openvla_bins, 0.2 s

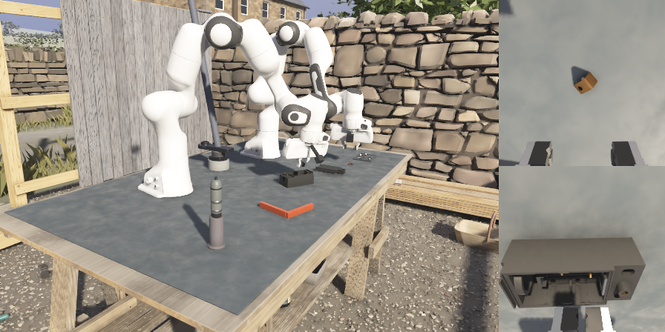R 212 -9 1528, -17 89 42, -87 7 -49, 5. L 497 -94 1849, 6 89 45, 92 12 -36, 40. Camera 490, 2 -96 -27

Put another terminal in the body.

131 128 124 144 128 128 23 128 128 128 128 128 128 126
